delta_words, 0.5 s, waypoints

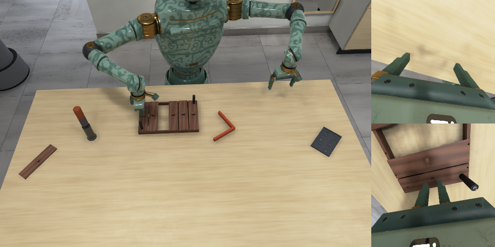R -237 1125 870, 0 100 0, 5 0 -100, 22. L 492 1095 1015, -1 100 1, -98 -1 -17, 110. Base. Camera 1190, -1 82 58, 100 1 0

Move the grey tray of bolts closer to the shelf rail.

R up 15 away 1 tipaway 0 L right 65 down 27 near 83 tipnear 1 cw 36 B500500500
